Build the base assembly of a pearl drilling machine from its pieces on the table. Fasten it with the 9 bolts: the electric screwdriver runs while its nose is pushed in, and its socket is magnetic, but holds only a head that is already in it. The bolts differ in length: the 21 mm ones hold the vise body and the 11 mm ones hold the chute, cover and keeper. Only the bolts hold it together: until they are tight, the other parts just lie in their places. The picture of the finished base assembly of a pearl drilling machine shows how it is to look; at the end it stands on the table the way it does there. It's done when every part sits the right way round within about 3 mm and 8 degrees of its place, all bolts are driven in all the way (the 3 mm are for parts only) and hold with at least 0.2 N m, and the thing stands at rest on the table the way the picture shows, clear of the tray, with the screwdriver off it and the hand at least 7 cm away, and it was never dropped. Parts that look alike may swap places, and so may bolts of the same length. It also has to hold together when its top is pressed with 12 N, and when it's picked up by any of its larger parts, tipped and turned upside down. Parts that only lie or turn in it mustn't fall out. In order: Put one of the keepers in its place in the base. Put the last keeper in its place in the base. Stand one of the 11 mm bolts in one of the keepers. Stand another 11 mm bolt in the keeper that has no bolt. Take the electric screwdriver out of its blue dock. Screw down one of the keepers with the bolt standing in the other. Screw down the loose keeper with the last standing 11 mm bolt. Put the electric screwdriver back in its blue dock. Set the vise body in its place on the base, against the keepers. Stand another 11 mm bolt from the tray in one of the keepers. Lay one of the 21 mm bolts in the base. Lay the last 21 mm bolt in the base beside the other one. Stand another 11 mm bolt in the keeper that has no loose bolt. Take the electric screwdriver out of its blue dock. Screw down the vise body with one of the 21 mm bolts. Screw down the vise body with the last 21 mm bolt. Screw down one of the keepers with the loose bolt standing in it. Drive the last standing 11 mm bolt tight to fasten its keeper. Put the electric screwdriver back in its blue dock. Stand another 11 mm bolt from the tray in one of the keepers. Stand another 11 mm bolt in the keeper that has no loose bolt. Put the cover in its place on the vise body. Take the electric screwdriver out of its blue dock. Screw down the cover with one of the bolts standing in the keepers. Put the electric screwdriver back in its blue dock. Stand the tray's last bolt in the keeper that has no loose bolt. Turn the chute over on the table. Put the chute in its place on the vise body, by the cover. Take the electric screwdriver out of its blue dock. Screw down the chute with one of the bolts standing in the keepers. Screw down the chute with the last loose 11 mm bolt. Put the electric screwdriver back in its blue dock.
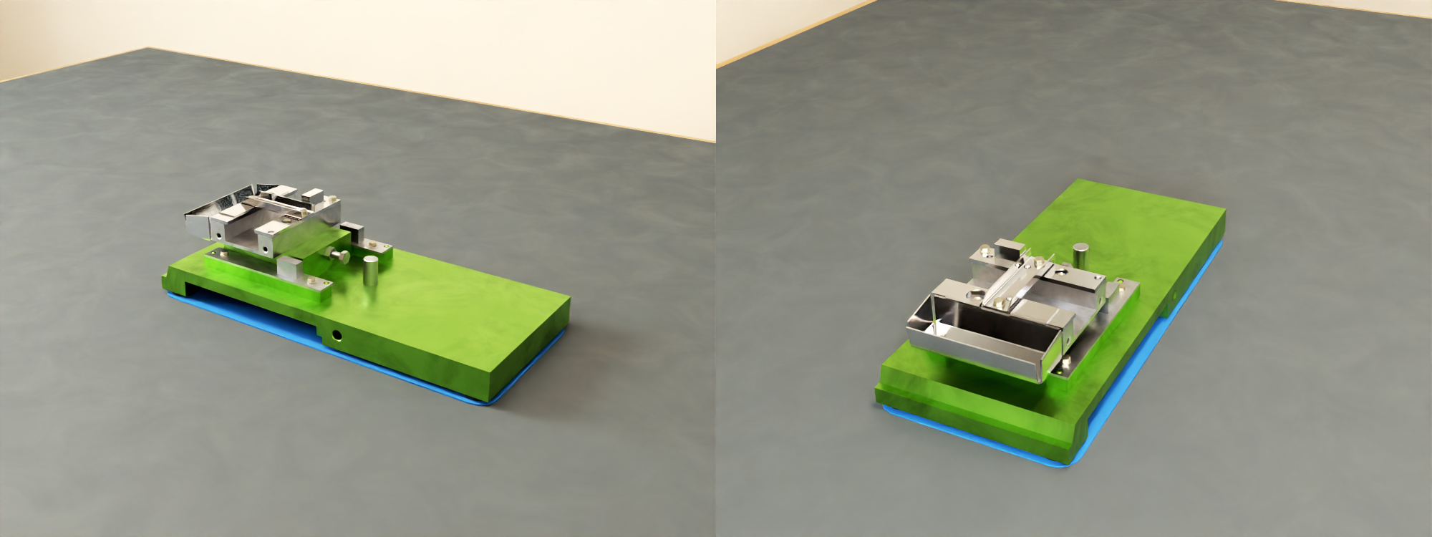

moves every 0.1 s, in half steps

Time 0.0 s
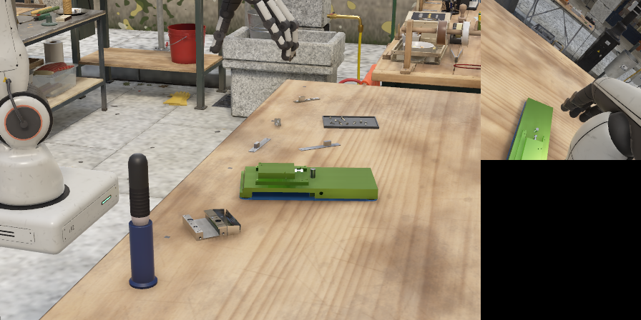C519 R511588665499600499596500471137t521485675i530648677m506649678r482650673l460647646e379529638

R498498499
hold
hold
R499500497
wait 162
R498500499e500482500
Re500470500
Re500464500
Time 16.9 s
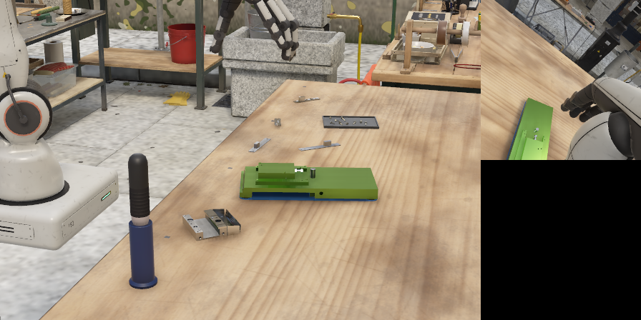C519 R511588666499600499596500471137t521485675i530648677m506649678r482650673l460647646e379526638

Re500464500
Re500462500
Re500464500
Re500470500
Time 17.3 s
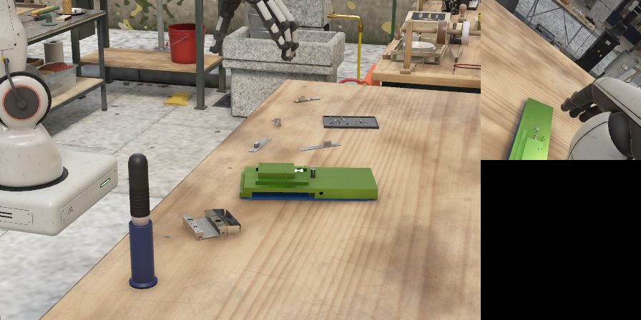C519 R511588666499600499596501471137t521485675i530648677m506649678r482650673l460647646e379518638

R499498497e500476500
hold
hold
hold
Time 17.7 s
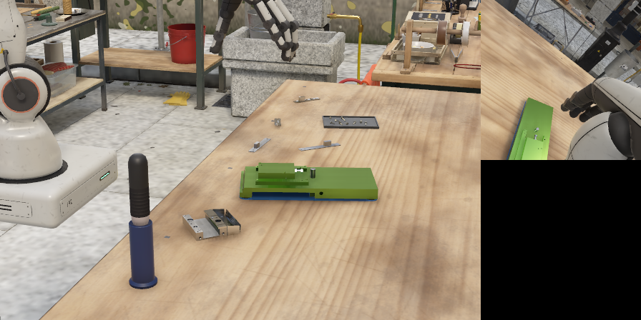C519 R511588665499600499596501471137t521485675i530648677m506649678r482650673l460647646e379515638

hold
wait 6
Rm500498500
Ri497500500m500479499r500489502l500498501
Ri494500500m500443482r500447494l502472509
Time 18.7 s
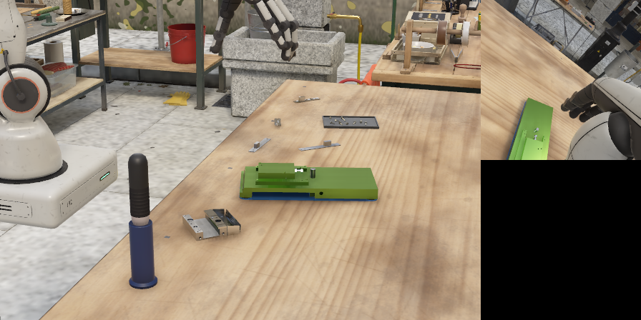C519 R511588665499600499596500471137t521485675i529649677m506642678r482647673l460646646e379515638

Ri493500499m502424449r502413457l508428497
Ri495500499m503442434r504428428l510414458
Rm503474451r502467438l506445433
Rm501494479l502484451
